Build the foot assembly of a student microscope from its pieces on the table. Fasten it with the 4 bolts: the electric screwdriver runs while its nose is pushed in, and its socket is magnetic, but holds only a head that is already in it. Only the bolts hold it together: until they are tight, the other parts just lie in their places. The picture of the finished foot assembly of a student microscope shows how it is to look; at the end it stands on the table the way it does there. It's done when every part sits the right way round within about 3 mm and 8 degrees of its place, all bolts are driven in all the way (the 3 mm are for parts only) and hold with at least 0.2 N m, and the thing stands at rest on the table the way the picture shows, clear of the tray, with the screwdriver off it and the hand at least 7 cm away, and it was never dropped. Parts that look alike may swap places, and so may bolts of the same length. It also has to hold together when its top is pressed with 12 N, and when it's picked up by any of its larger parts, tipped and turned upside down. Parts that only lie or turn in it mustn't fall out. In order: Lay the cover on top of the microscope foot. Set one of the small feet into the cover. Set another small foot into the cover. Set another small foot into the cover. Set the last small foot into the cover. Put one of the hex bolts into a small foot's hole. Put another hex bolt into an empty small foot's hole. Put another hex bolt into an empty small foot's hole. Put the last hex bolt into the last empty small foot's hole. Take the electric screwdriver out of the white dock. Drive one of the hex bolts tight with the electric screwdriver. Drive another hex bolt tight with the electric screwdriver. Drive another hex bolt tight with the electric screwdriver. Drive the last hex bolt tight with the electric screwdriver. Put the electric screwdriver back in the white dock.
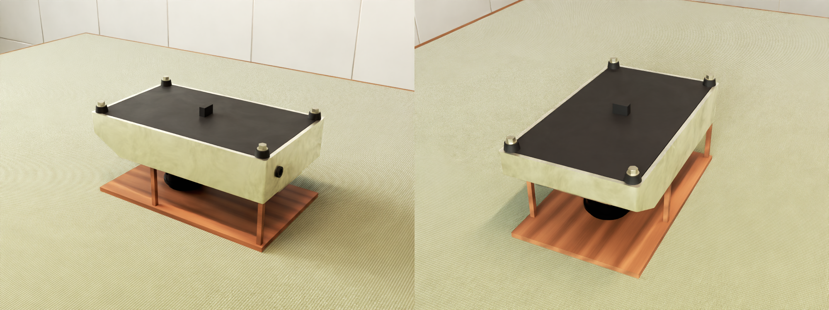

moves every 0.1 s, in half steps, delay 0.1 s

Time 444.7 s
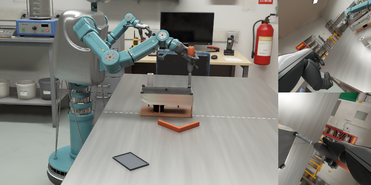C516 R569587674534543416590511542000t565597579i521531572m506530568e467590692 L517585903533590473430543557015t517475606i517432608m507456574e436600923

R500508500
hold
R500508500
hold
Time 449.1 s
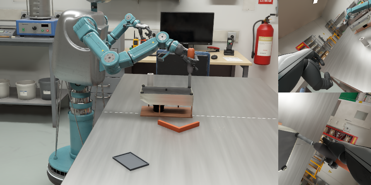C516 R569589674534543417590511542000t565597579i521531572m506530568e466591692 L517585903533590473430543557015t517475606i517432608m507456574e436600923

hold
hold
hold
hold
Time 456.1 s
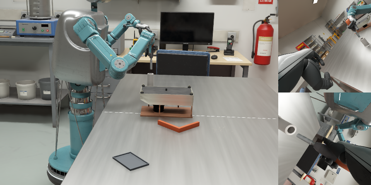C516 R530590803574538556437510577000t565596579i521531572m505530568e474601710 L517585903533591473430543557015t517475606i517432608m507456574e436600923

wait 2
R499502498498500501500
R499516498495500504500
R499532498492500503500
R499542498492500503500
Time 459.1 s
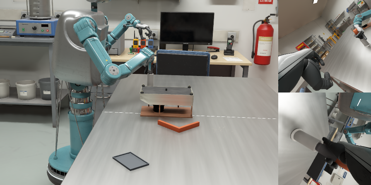C516 R530617803573543554436513576000t565596579i521531572m505530568e464610711 L517585903533591473430542557015t517475606i517432608m507456574e436600923

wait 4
R502500499501500502500t502498501i501500494m500503493
Ri501508510m500509511
Rt500499501i501529527m500528533
R500500500500500500500t500499501i502547531m499549540
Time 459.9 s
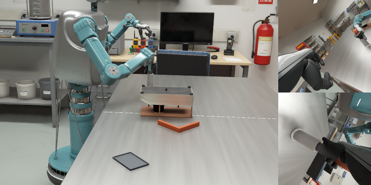C516 R530617803573542554436512576000t565596579i521531574m506530570e464610711 L517585903533591473430543557015t517475606i517432608m507456574e436600923

Rt500499500i502546522m500547531
Ri502528509m500528513
Rt499500500i501510501m500514503
Ri500501500m500505500
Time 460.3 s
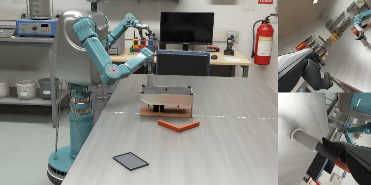C516 R530617803573542554436512576000t565595580i523579605m505579611e464610711 L517585903533591473430543557015t517475606i517432608m507456574e436600923

hold
Rt499501500
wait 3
R500500500
hold
hold
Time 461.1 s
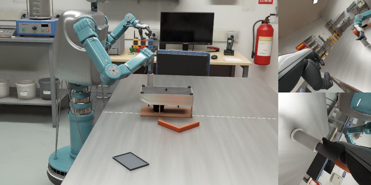C516 R530617803573542554436512576000t564596580i523581605m505584611e464610711 L517585903533591473430543557015t517475606i517432608m507456574e436600923

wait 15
Rt500499500
hold
hold
hold
Rt499501500
hold
hold
Rt501500500
Rt501500500
hold
hold
hold
hold
hold
hold
R499500498
R484500492
R467500483
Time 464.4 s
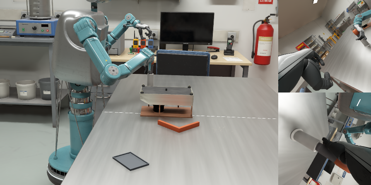C516 R529617802573542554436512576000t564596580i523581605m505584611e464610710 L517585903533591473430543557015t517475606i517432608m507456574e436600923

R455500477
R452498476
R445498474
R438498472
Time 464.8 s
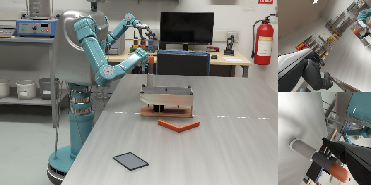C516 R520617798573542554437512576000t564596580i523581605m505584611e457610705 L517585903533590473430543557015t517475606i517432608m507456574e436600923

R441498475
R454500482
R473502491
hold
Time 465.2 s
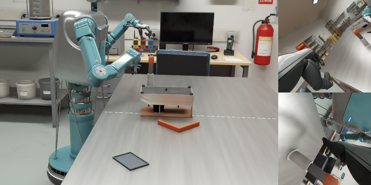C516 R509617793573542554436512576000t564596580i523581605m505584611e448608697 L517585903533590473430543557015t517475606i517432608m507456574e436600923

hold
hold
hold
hold
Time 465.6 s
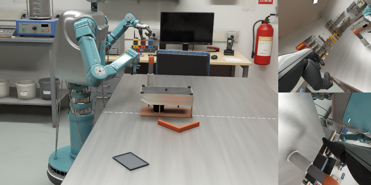C516 R509617793573542554436512576000t564596580i523581605m505584611e447608696 L517585903533591473430543557015t517475606i517432608m507456574e436600923

hold
hold
hold
hold
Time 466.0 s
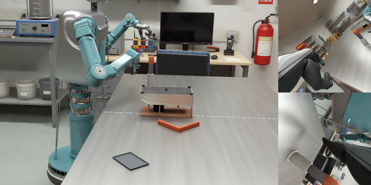C516 R509617793573542554436512576000t564596580i523581605m505584611e447608696 L517585903533591473430543557015t517475606i517432608m507456574e436600923

done
